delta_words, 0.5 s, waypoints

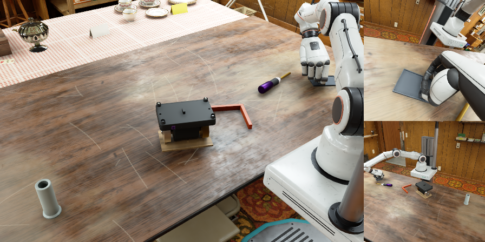R 579 767 1289, 18 98 -11, -8 -10 -99, 0, tips 25 58 153, 27 76 155, 9 64 89, -14 61 79, -31 59 72. Camera 766, 0 60 80, 100 0 0

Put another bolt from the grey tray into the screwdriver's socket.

R up 8 ccw 1t500502499i500497499m500500500r499500500l501500500
